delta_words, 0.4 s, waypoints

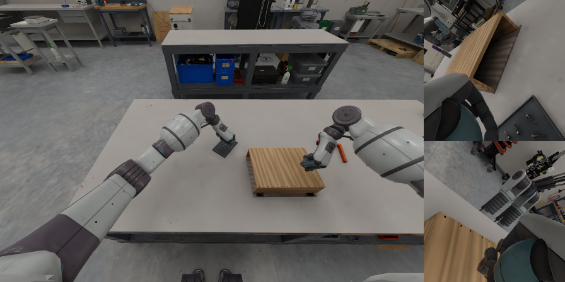R 412 576 340, -38 91 15, -41 -1 -91, 0, tips 47 77 128, 30 53 81, 7 50 80. L 95 662 545, 21 95 25, -82 3 57, 0, tips 25 -51 132, 28 -67 134, 9 -54 85. Base. Head 0 50. Camera 708, 0 77 64, 100 0 0

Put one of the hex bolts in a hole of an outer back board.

R right 0 tipaway 0t500503498i500499500m500500500 L right 19 up 32 near 87 tipaway 7 tipright 4t500500500i500500500m500500500
